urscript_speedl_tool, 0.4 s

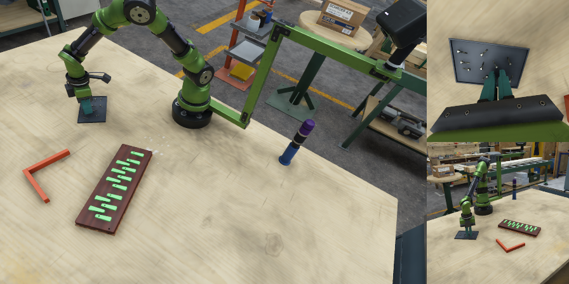R -362 678 686, 0 100 0, 52 0 -86, 10. Camera 1460, 13 74 65, 98 -18 0

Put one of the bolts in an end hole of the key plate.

speedl(in_tool([0.000, 0.000, 0.022, 0.00, 0.00, 0.00]), a=5)
rq_move(255)
